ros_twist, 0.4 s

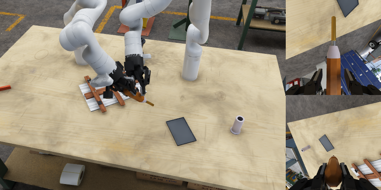R 555 99 300, -21 45 -87, -12 -89 -43, 31. L 514 121 263, 73 24 -64, 10 89 44, 51. Camera 1254 307 1014, -69 -15 -71, -21 98 0

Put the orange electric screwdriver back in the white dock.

right_twist: {linear: {x: 0.000, y: 0.000, z: 0.000}, angular: {x: 0.00, y: 0.00, z: 0.00}}
right_gripper: {position: 0.000}
left_twist: {linear: {x: 0.010, y: 0.003, z: -0.008}, angular: {x: 0.00, y: 0.00, z: 0.00}}
left_gripper: {position: 0.051}
